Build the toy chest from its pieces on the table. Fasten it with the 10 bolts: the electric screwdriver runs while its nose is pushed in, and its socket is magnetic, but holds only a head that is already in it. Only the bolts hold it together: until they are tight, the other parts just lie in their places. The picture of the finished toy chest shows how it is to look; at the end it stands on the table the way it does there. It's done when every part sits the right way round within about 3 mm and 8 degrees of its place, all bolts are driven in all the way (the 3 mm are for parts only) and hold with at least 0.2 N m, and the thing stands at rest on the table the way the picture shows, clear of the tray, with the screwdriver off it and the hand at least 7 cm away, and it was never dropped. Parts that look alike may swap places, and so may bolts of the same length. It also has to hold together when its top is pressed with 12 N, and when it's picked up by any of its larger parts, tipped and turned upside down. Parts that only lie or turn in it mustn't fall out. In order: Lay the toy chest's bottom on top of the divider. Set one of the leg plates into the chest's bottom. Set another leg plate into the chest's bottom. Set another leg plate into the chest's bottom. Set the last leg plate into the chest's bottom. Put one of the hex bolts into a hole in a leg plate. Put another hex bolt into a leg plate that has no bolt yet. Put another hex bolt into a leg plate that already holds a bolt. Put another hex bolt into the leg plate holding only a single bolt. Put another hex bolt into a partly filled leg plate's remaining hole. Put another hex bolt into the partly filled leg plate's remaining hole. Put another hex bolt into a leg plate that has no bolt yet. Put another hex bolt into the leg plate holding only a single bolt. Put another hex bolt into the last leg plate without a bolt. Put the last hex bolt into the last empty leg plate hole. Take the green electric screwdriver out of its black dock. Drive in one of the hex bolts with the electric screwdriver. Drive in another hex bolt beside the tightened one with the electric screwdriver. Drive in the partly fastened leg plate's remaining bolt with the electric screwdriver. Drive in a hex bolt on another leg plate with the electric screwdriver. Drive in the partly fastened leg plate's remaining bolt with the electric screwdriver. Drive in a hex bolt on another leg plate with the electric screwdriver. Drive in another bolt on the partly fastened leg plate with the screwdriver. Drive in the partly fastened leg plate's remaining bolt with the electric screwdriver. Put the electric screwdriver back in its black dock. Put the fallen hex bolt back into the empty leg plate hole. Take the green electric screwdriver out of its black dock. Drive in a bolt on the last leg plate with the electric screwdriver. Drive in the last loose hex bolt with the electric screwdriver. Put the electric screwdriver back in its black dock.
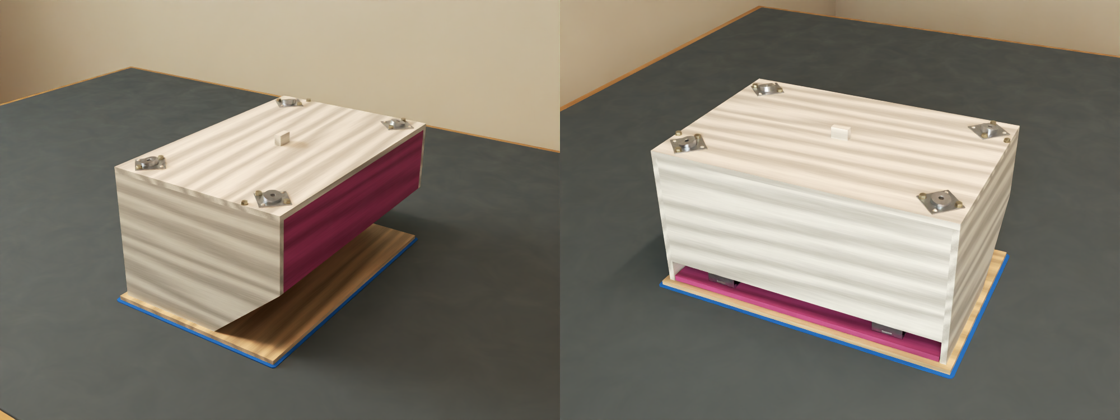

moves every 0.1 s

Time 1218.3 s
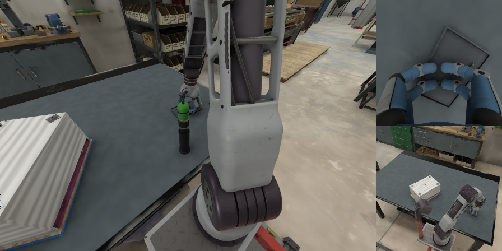C546 R504609383495599490411500546006t518489631i518511630m482511631r482489631e518480324

hold
hold
hold
hold
hold
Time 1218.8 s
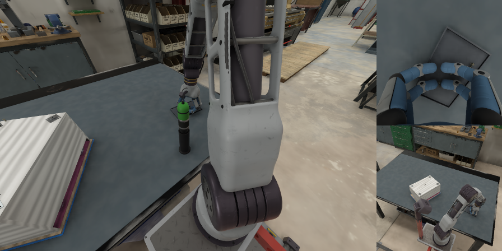C546 R504609383495599490411500546006t518489631i518511630m482511631r482489631e518480324

hold
hold
hold
hold
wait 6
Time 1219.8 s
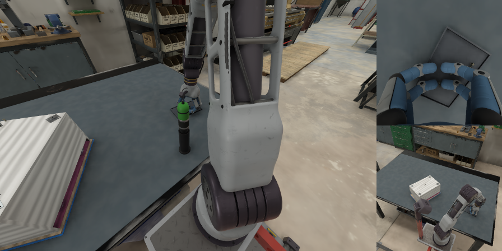C546 R504609383495599490411500546006t518489631i518511630m482511631r482489631e518480324

hold
hold
hold
hold
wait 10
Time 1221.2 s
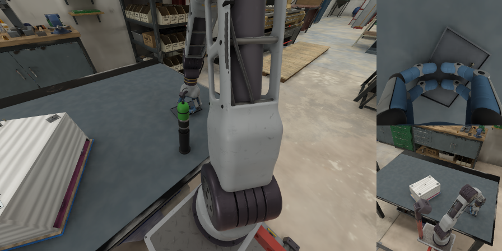C546 R504609383495599490411500546006t518489631i518511630m482511631r482489631e518480324

hold
hold
hold
hold
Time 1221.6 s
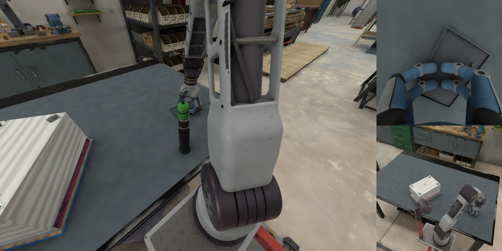C546 R504609383495599490411500546006t518489631i518511630m482511631r482489631e518480324

hold
hold
hold
hold
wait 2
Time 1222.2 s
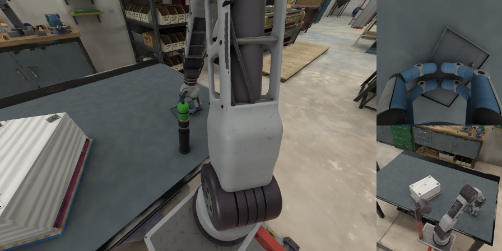C546 R504609383495599490411500546006t518489631i518511630m482511631r482489631e518480324

hold
hold
hold
hold
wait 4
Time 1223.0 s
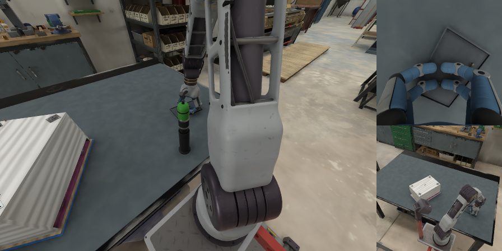C546 R504609383495599490411500546006t518489631i518511630m482511631r482489631e518480324

hold
hold
hold
hold
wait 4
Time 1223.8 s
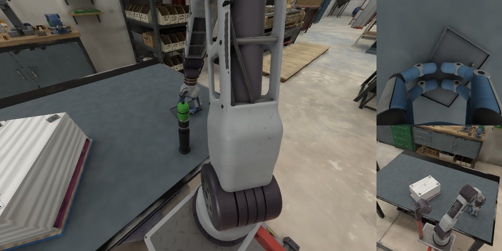C546 R504609383495599490411500546006t518489631i518511630m482511631r482489631e518480324

hold
hold
hold
hold
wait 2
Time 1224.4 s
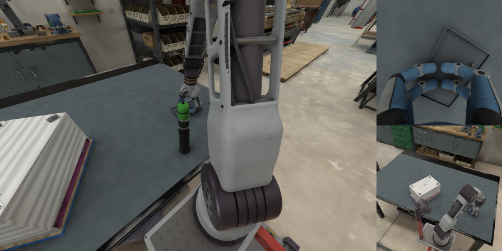C546 R504609383495599490411500546006t518489631i518511630m482511631r482489631e518480324

hold
hold
hold
hold
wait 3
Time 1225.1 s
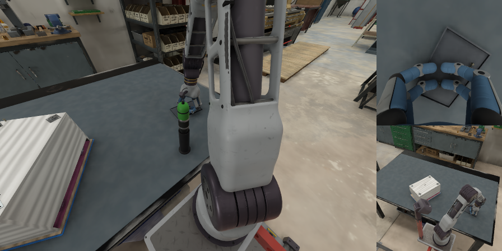C546 R504609383495599490411500546006t518489631i518511630m482511631r482489631e518480324

hold
hold
hold
hold
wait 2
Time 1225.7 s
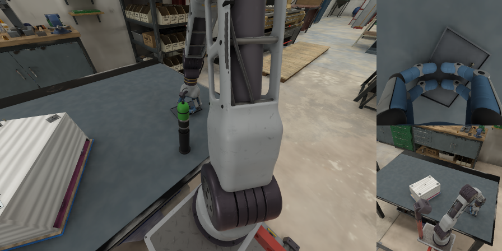C546 R504609383495599490411500546006t518489631i518511630m482511631r482489631e518480324

hold
hold
hold
hold
hold
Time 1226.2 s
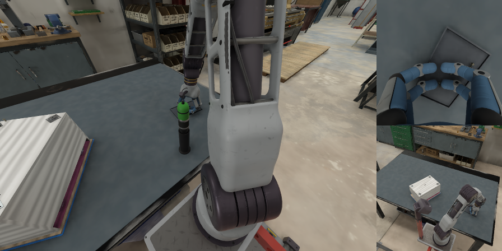C546 R504609383495599490411500546006t518489631i518511630m482511631r482489631e518480324

hold
hold
R500500499
hold
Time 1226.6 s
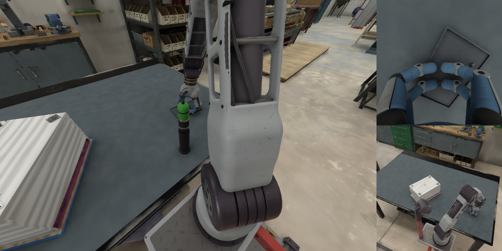C546 R504609383495599490411500546006t518489631i518511630m482511631r482489631e518480324

hold
hold
hold
hold
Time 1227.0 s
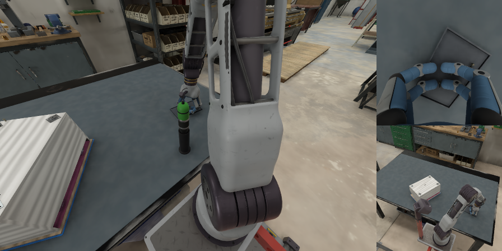C546 R504609383495599490411500546006t518489631i518511630m482511631r482489631e518480324

hold
hold
hold
hold
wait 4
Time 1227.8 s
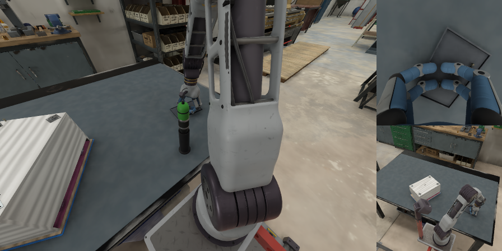C546 R504609383495599490411500546006t518489631i518511630m482511631r482489631e518480324

hold
hold
hold
hold
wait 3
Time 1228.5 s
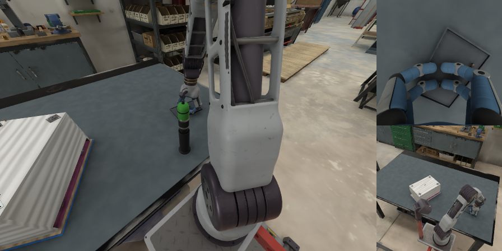C546 R504609383495599490411500546006t518489631i518511630m482511631r482489631e518480324

hold
hold
hold
hold
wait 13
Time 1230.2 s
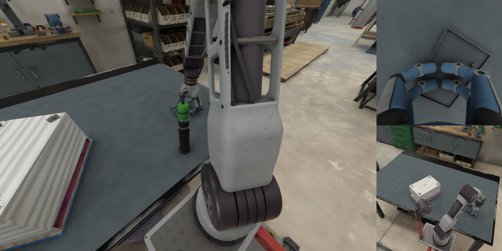C546 R504609383495599490411500546006t518489631i518511630m482511631r482489631e518480324

hold
hold
hold
hold
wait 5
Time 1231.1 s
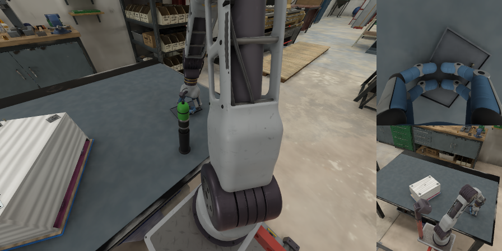C546 R504609383495599490411500546006t518489631i518511630m482511631r482489631e518480324

hold
hold
hold
hold
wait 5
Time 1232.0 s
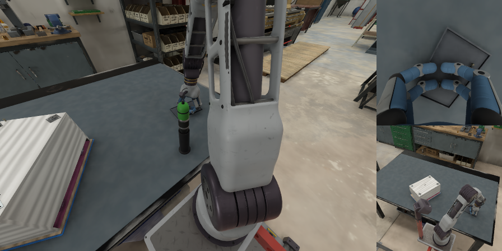C546 R504609383495599490411500546006t518489631i518511630m482511631r482489631e518480324

Rt500502500i500499500m500498500r500501500
Rt500505500i500495500m500495500r500505500
Rt500505500m500495500
Rt500505500i500495500m500495500r500505500
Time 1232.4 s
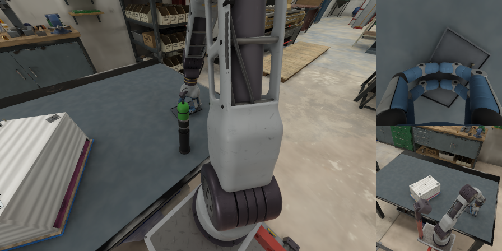C546 R504609383495599490411500546000t518493631i518507631m482508631r482491631e518479324

Rt500500499i500499499m500498498r500502498
Rm500497498r500502498
hold
Ri500499499
R500500500
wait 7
R500499500
R500497500
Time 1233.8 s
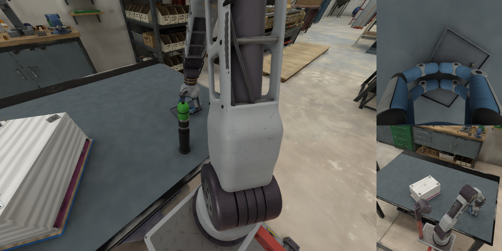C546 R504609383495599490411500546000t518492630i518507630m482508631r482491631e518479324

R500495499
R499494499
R499494500
R500495501
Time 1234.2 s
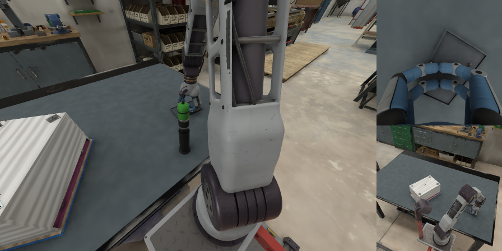C546 R503607383495599490411500546000t518492630i518507630m482508631r482491631e519479322

R501496500
hold
R500499500
hold
hold
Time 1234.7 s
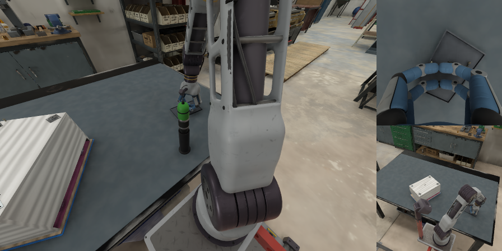C546 R504605383495599490411500546000t518492630i518507630m482508631r482491631e519478321

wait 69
Rt500501499i500498499m500497498r500504498
R499498499m500496498
R498495497499500500500
R494489492497500502500i500498499
R490484486494500503500
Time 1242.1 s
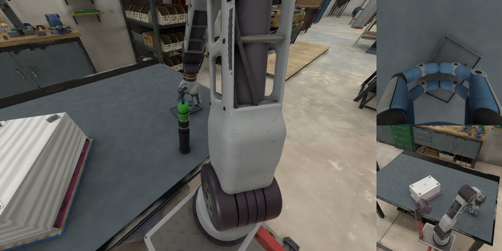C546 R502603381493599487411500546000t518493630i518506630m482508631r482491631e519478320

R484478477492500504500
R479476470489501505500
R475475466488501506500
R473477465487500506500
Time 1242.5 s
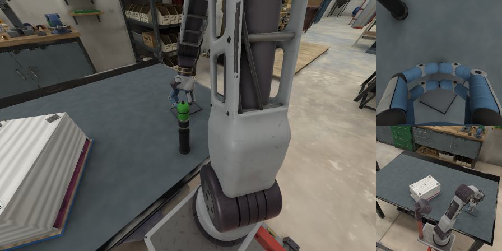C546 R493593368486596474412500547000t518492630i518506630m482508631r482491631e518475314

R471479464487500506500
R470481463487501506500
R470482461488501506500
R470482460488500506500
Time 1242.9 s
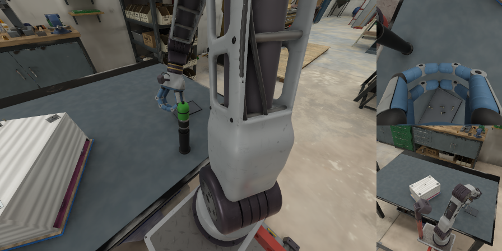C546 R481585353479589459412501547000t518492630i518506630m482508631r482491631e517472308

R471484460488500506500
R473485460488501506500
R473486461488501506500
R471485461488501506500
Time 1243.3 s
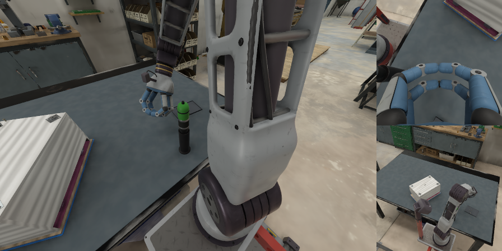C546 R469578337472579446412502547000t518492630i518506630m482508631r482491631e516471302

R470485461488501506500
R470485461488500506500
R470487461489500506500
R470487461489501506500
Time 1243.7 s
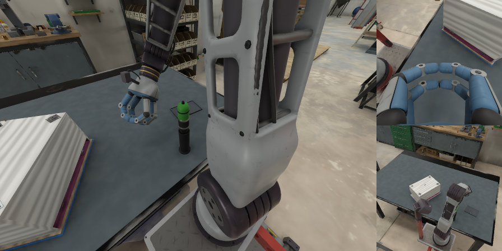C546 R457572321466568435412502547000t518492630i518506630m482508631r482491631e514470298

R471487460488501506500
R471488460488501506500
R471488460488501505500
R471488460489501505500
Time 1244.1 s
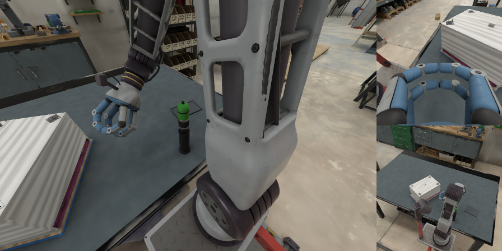C546 R445567304461554426412503548000t518492630i518506630m482508631r482491631e512470295

R470488460488501506500
R470488461488501506500
R470489461488501506500
R471489461489500506500
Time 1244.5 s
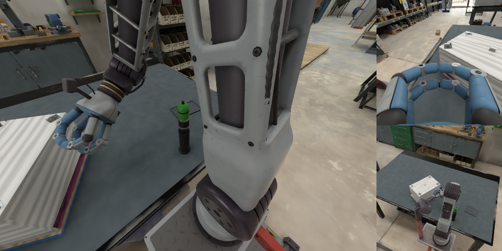C546 R433561288457539419412504548000t518492630i518506630m482508631r482491631e508470293

R471490462488501506500
R470490463488501506500
R470491463487501506500
R470492463488501506500
